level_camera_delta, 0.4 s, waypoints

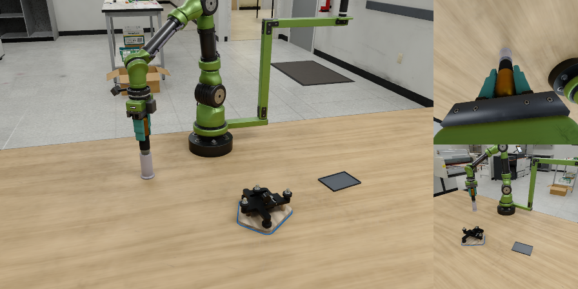R -233 489 1056, 0 100 0, 25 -1 97, 34. Camera 1404, 0 45 89, 100 0 0

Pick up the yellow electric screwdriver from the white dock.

R500477499499501500466
